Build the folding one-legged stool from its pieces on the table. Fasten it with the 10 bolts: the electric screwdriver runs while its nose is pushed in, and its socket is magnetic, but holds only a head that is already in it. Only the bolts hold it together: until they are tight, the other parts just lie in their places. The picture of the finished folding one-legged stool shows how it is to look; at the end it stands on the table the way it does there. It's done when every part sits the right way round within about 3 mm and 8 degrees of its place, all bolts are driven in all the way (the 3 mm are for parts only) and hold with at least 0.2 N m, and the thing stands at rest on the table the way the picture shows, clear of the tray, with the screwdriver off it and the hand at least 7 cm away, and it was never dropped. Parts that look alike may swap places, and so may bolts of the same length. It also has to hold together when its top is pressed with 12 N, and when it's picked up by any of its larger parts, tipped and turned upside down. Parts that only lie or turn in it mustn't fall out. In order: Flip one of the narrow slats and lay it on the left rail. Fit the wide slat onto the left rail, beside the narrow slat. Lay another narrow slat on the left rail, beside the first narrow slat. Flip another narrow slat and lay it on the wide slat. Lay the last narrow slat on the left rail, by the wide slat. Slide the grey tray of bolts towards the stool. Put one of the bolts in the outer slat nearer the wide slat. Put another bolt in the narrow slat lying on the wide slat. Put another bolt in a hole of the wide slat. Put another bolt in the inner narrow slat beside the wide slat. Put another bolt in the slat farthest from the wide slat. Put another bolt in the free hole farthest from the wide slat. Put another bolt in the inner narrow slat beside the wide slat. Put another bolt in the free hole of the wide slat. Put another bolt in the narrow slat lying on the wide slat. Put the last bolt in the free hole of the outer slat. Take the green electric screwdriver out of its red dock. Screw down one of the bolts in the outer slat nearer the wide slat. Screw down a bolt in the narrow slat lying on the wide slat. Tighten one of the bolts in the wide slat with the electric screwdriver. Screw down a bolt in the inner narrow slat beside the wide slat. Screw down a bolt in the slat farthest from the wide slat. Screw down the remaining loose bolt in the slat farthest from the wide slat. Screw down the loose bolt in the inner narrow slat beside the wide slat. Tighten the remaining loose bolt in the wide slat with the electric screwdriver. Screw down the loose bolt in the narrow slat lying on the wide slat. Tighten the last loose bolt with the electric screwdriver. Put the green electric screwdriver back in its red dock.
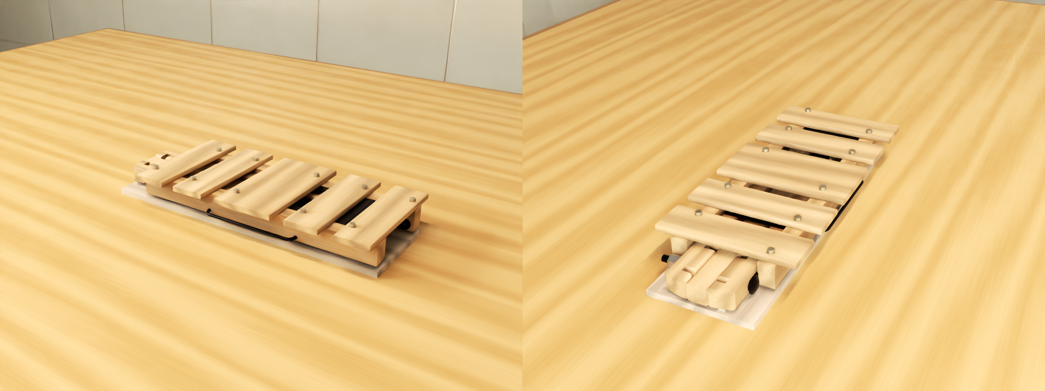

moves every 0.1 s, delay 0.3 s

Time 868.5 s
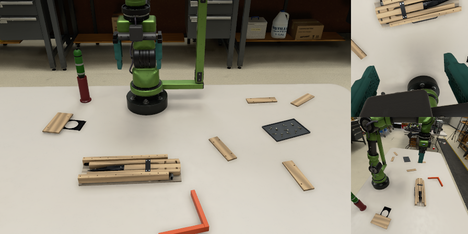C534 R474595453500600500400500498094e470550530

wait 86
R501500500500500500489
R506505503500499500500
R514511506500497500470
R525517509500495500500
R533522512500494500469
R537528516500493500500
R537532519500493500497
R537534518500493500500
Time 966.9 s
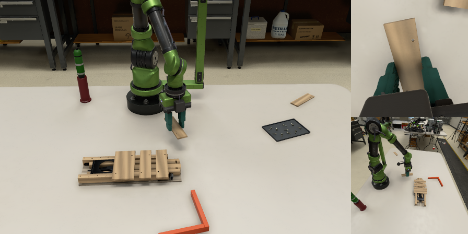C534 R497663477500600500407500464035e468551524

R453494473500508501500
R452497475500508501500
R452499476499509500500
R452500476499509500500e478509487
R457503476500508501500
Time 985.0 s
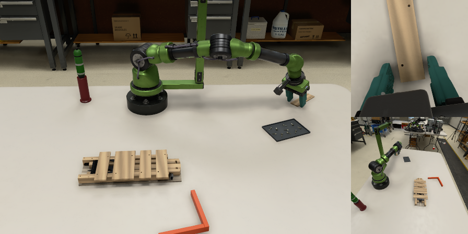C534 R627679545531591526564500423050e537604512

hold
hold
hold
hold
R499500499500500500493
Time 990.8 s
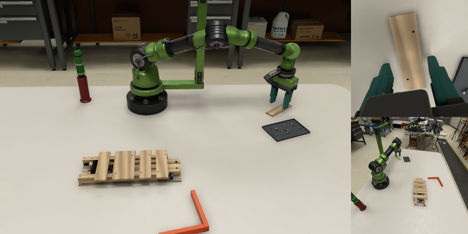C534 R604675533500600500563501422051e533593512

R500504500
hold
R500500500500500500479
hold
hold
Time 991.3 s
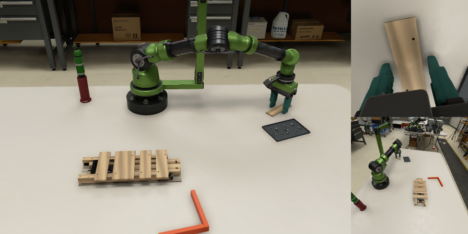C534 R605680533500600500563500422051e534597512

hold
hold
hold
hold
R500500500500500500493
R500500500500500500504
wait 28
R500498500
R500490500
R499480499e495491498
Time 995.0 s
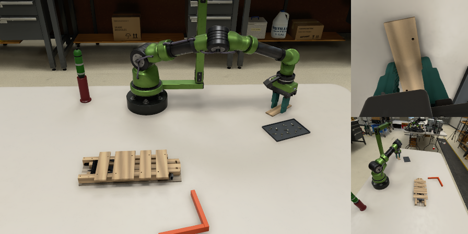C534 R605680533500600500563500422035e534597512

R496469493500502500500
R490464486500504500500
R480471476500508500500
R470482466500511500500
R464490460500513500500
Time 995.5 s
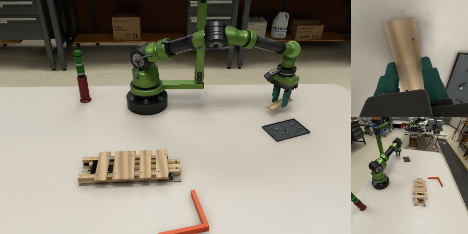C534 R604670531500600500561500421035e532593511

R463492460500514501500e464481476
R464493461500514501500
R465492462500514501500
R465492461500514500500
R463492460500514500500
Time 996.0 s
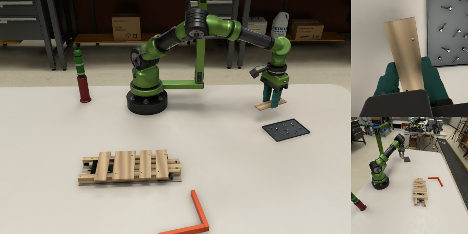C534 R587662512501600500543500410035e516581501

R461492463500514501500
R460492468500515501500
R459493469500516501500e465487499
R458495468500516500500
R457497468500516501500
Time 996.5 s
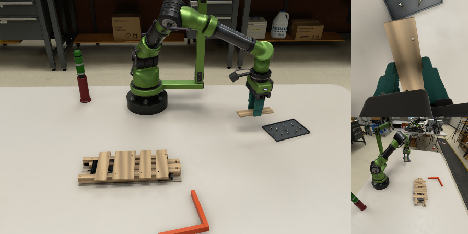C534 R567658492501600500518500402035e496572495

R457498469500517501500
R455498472500517500500
R453498475500517500500
R452497477500518501500e472490512
R452497477500518501500
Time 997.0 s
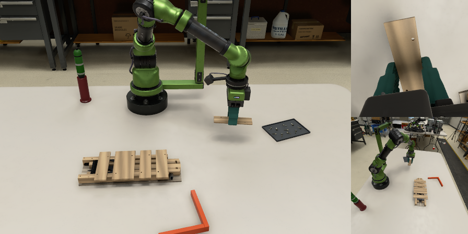C534 R544656476500600500487500401035e479565496

R451497477500519500500
R450498477500519500500
R450499479500519501500
R450500481500519501500
R449501482500519500500
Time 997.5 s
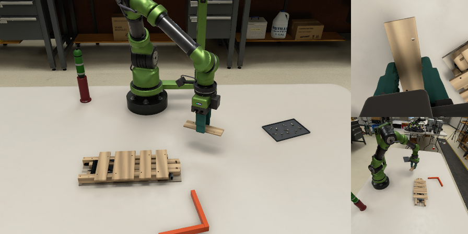C534 R518654463501600500455500411035e464560503

R449502484500519500500e483499508
R448503485500520501500
R447503486500520501500
R445503487500519501500
R445504489500518500500
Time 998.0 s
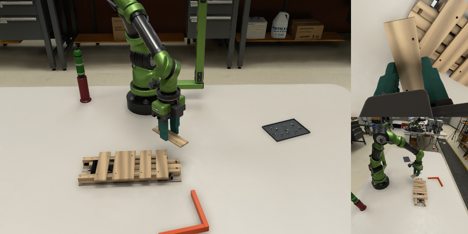C534 R491655454501600500427501432035e456557510

R446507491500518500500
R447508493500518501500
R447506494500519501500e482506501
R447505494499518500500
R452505495499516500500
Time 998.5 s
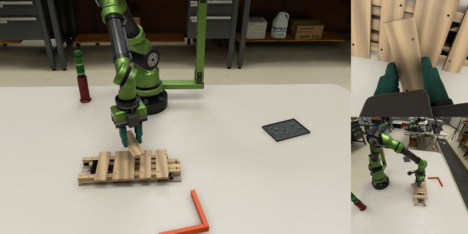C534 R462657448500600500408500461035e448558512

R460506496500513500500
R471504497500510501500
R481503498500507501500
R491502499
R497501499500501500500
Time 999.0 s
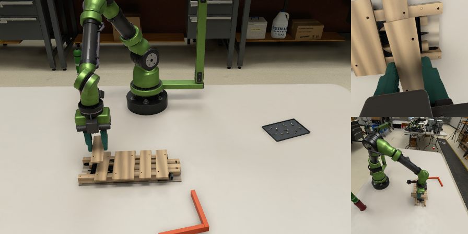C534 R438660446500600500401500489035e439562512

hold
R500500500
hold
hold
hold
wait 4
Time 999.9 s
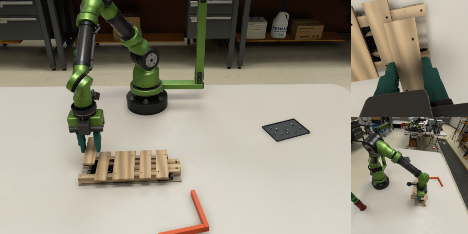C534 R434661445500600500400500494035e438563511

R499501499
R496506494
R493511489
R491514487
R492515486
R494514490
R497511495
R499509498
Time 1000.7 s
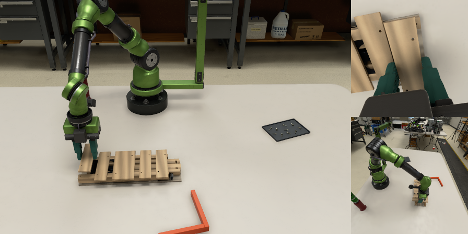C534 R431666441500600500400500494035e435566507

R500508499
R500505501
hold
R500501500
hold
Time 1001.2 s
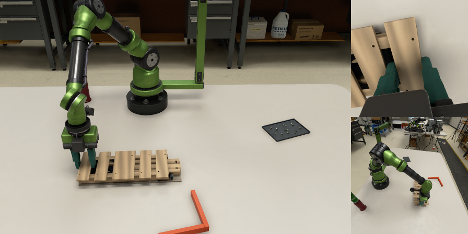C534 R430671438500600500400500494035e433570503

hold
hold
R501500500
hold
R501501500
R500502500
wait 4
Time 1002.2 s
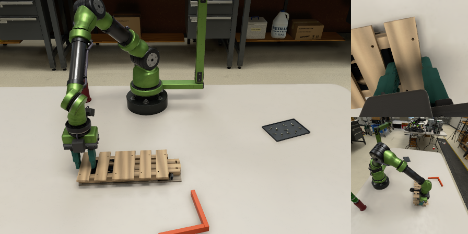C534 R430672439500600500400500494035e433571503

hold
hold
hold
hold
R500501499500500500515
R500501500500500500506
R500500500
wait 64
R500496500
R500485500
R504475501500499500503
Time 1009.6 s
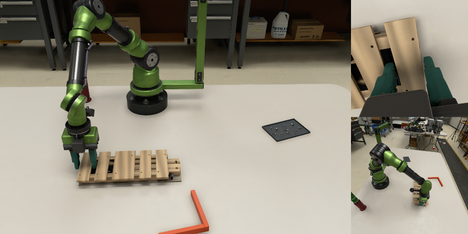C534 R430672439500600500400500494041e433571503

R513469504500496500500e509486514
R525471509500492500511
R538480514500487500500
R547488516500485500507
R551492516501484500500
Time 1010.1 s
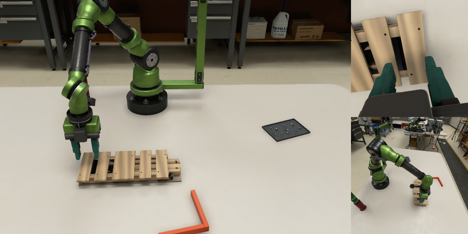C534 R433661440500600500401500490050e436567507

R552492517501484500506
R553493519500484499500
R553494520500484499503e516491510
R552494519500483500500
R552493518501483500500
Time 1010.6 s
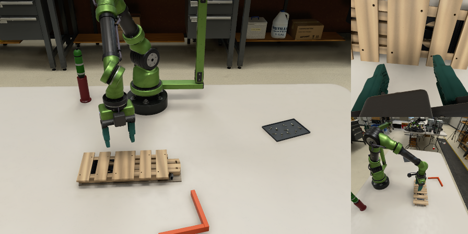C534 R459655448499600500407499463065e446558514

R554493517501484500500
R553495517500484499500
R550497518500484499500
R549499518500484500505
R551499516500484500500e509504486
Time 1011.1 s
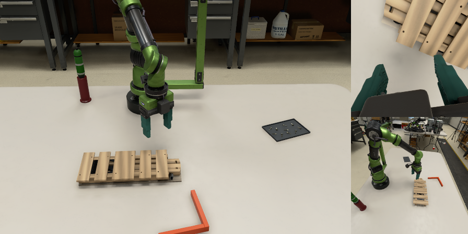C534 R487651458499600500423499437068e456554517

R553500515500483499500
R553502516500483499500
R552502518500484500500
R551502519500484500497
R550502519500484499500
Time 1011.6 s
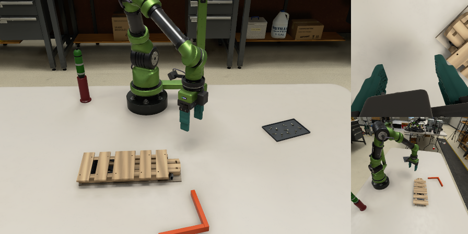C534 R515651467500600499446499416073e462555512

R549503519501484499500
R550504518500484500507
R551505519500484500500e532518481
R552505519500483499500
R551504517500483499500
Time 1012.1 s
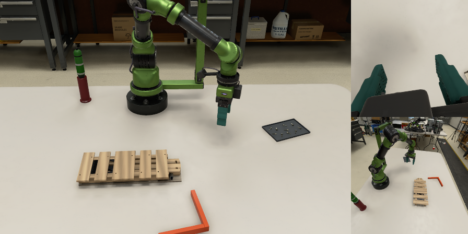C534 R541652477500600500472500404070e474561502

R551504516500484499500
R551504516500484499500
R552505517500484500500
R552507518500484500500
R549508518500485499500
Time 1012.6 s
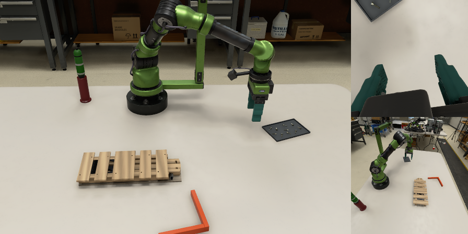C534 R569655486500600500502500400070e494571494

R543508515499486499500e536526509
R535507511499489499500
R525505508500492499500
R516504505500495499500
R508502503
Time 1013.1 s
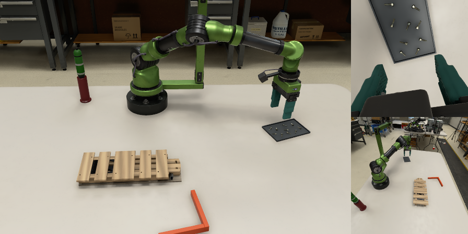C534 R594659495500600500530500405070e516584498

R503501501500499500500
hold
hold
hold
hold
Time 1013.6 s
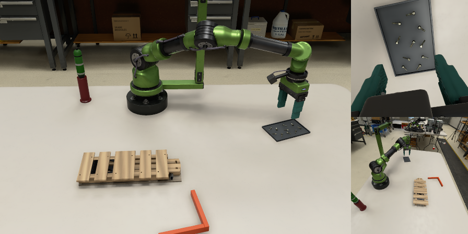C534 R600660497500600500536500407070e523590501

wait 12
R500500500500500500503
R506503502501500498500
R515507505501500496495
R526512510502500494500
R535518513503500491489
R539521513504500490500
R539522512504500489500
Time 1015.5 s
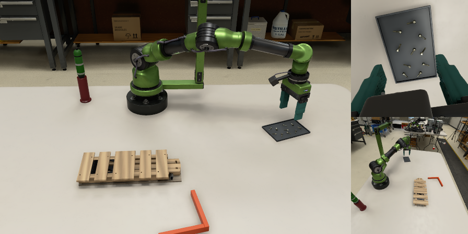C534 R604662498504600501536500407073e525592501

R532520511504500491500
R523517509503500493500
R515515505501500495500
R508514503
R501513501500500499503
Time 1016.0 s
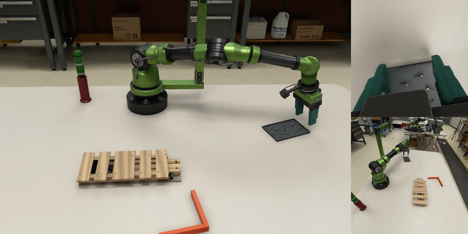C534 R622673504519598508536501407062e534605505

R497510499
R493507497
R489503496500500500495e490496486
R484502494
R478503492
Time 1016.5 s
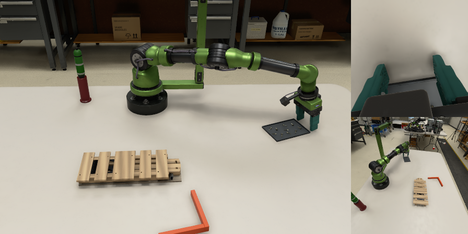C534 R624679505523597508536500407065e535610505

R471504488500500502505
R466505485
R469504485
R473504486
R480504489
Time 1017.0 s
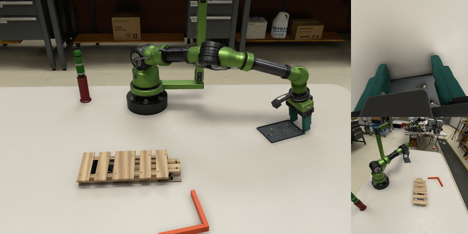C534 R616679503525596509537499407060e527604496

R486505492
hold
hold
hold
R495500497
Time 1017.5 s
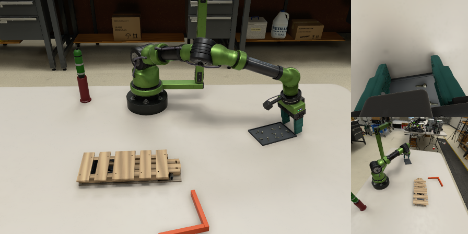C534 R608678500525596509537500407060e520599491

R496491497
R496481498499505502516
R494475499499514502500
R489478499499523504531
R485483499500528505500
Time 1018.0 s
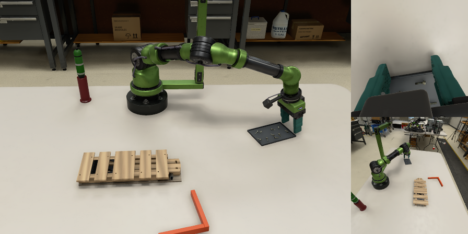C534 R607676499523597509536500407060e520599491

R484486499500530505523e493481508
R482487498500531505500
R482488498501531505500
R482488500502531505500
R482490500502531505500
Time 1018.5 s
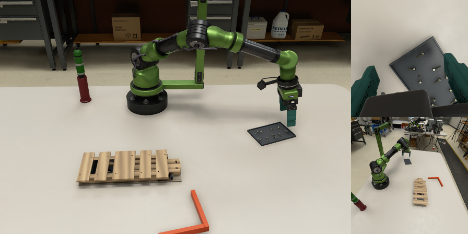C534 R601666498518598498491500400094e517587496

R482491501502531505500
R482492501503531504500e494491504
R483493501503531504500
R483494500503530503500
R486495500503526503500
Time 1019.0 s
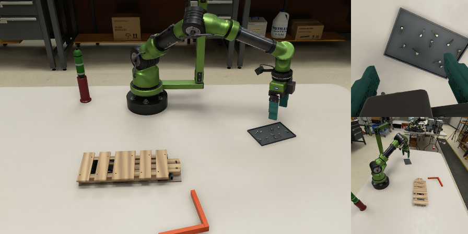C534 R591660498507600495438500421094e514579500

R490496500503520502500
R494497501502513501500
R497498500501508500500
R498499500501505500500
R499500500501503500500
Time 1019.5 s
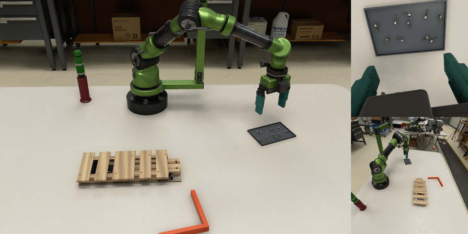C534 R584658499501600499409500458094e510575502

hold
hold
hold
hold
hold
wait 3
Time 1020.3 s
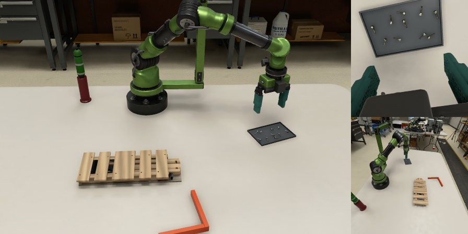C534 R583657499501600500407501464094e509574502

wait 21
R502501499500500501460
R508503497500500501460
R516505495500499500460
R524507490
R530511486500499500500
R534516485500498500460
R533520486500498499460
R525522489499499499460
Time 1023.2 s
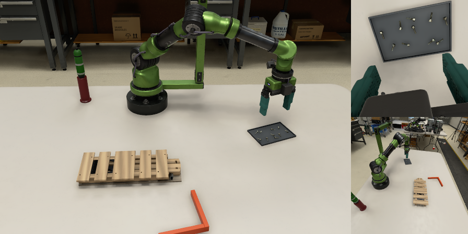C534 R589659496500600500407500463083e515579501

R516522492499499499460
R507518496500499500460
R502514499500500500500
R501508500
R501504500500500499464
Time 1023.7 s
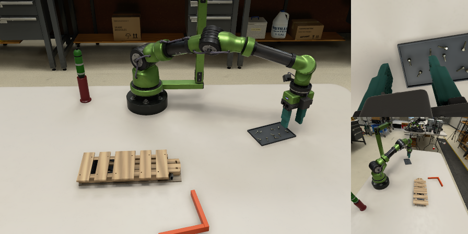C534 R603669490500600500408500461054e529596503

hold
R500500500500500500500
hold
hold
hold
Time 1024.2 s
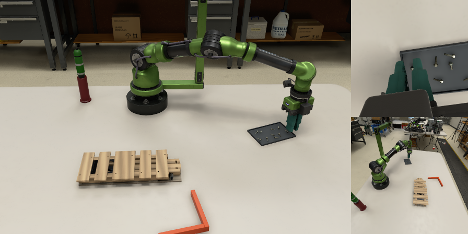C534 R604674489500600500408500460011e529598503

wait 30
R499504501501500498500e495500493
R498510504502499495500
R497512504503499494500
R498509502503499494500
R499507500503500494500
R499506500503500493500
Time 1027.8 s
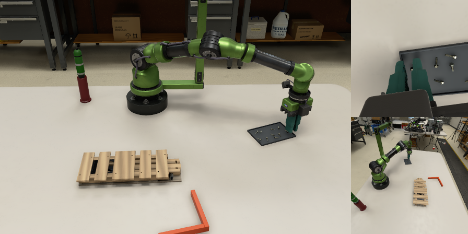C534 R604676490503600501408504460011e528598500

R500504501502500495500
hold
R500501500
R500501500500500500497
hold
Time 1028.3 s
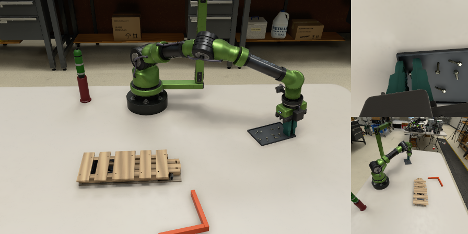C534 R603679491514599506410516460011e522596495

hold
R500501501500500500497
hold
hold
hold
hold
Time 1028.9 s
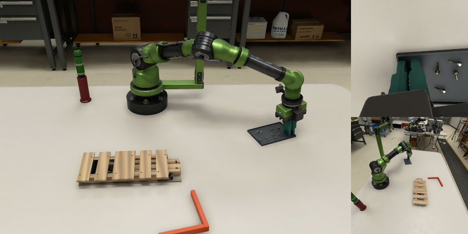C534 R603679491514599506410515460007e522596494

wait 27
R500495500
R500485500
R495474497499502501500
R484468493497506503500
R470472489495511505500
R458481484493516505500e473467502
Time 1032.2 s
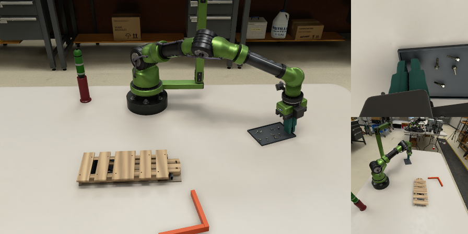C534 R603675491514599506410515460006e522595495

R451486479492519506500
R449486478493519506500
R448486478493520505500
R447488479494520503500
R448490479494519502500
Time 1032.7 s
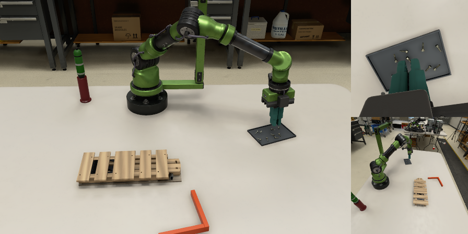C534 R584663483505600492402504483006e510579497

R448492478494519501500e470479511
R447492478494520501500
R445493479494520502500
R445493479494519503500
R444493478494519503500
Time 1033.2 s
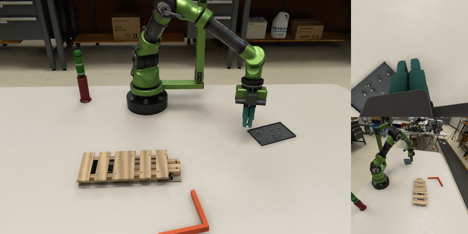C534 R556658472497598481402501518006e494565503

R444493478495520503500
R444494480495520504500
R445494481495519504500
R445495482495519504500
R445495482495519505500
